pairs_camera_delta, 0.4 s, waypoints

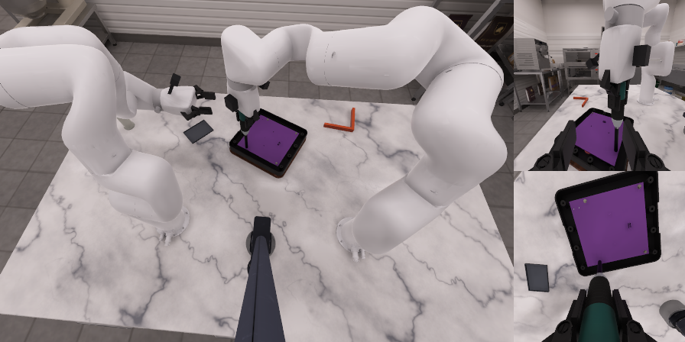R -42 -181 717, 1 44 90, 71 63 -31, 33. L -171 -237 739, 100 7 -4, -8 90 -44, 60. Camera 787, 0 -44 -90

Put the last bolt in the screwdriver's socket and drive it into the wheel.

R: position x=+0 y=+3 z=+7 rotation rx=+0.1 ry=-0.3 rz=+0.2 grip=-33 | L: position x=+0 y=+0 z=+0
